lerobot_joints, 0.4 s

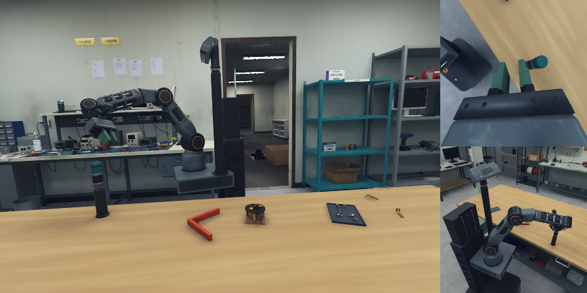R joints -25 28 78 42 88 51, 440 321 278, -44 54 -72, 60 77 22, 20. Torso joints 405. Base. Camera 228 1274 369, -25 -96 -15, -96 26 -4
{"j1.pos": -25.5, "j2.pos": 27.5, "j3.pos": 78.2, "j4.pos": 42.2, "j5.pos": 87.6, "j6.pos": 51.3, "grip.pos": 22, "t1.pos": 405.0, "forward.pos": 0.0, "left.pos": 0.0, "turn_left.pos": 0.0}

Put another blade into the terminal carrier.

{"j1.pos": -28.7, "j2.pos": 27.8, "j3.pos": 77.8, "j4.pos": 42.3, "j5.pos": 87.4, "j6.pos": 51.6, "grip.pos": 22, "t1.pos": 405.0, "forward.pos": -11.4, "left.pos": 0.4, "turn_left.pos": -4.2}
